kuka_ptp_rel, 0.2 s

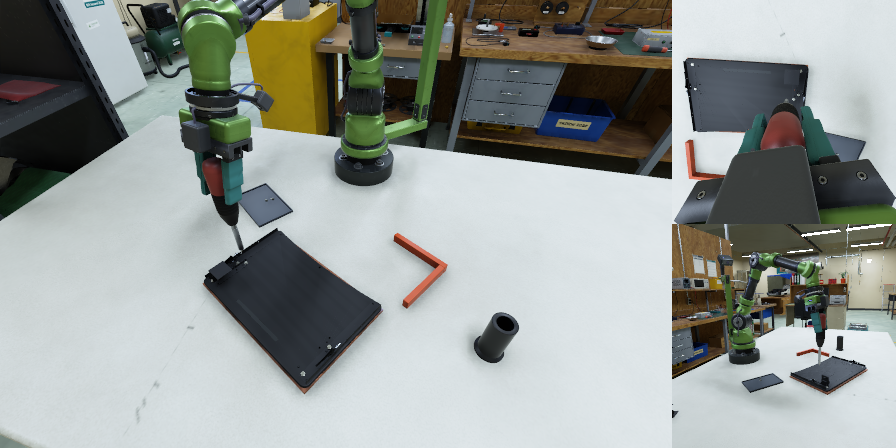R joints 38 18 -30 91 -8 70 -32, 220 -414 227, 10 -21 -97, -85 -53 2, 41. Camera 678 -441 542, -65 33 -69, 47 88 -2

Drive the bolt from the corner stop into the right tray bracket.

PTP_REL {A1 2.09, A2 2.66, A3 -0.18, A4 -0.36, A5 2.40, A6 -2.60, A7 -0.52}
GRIP(30.8)
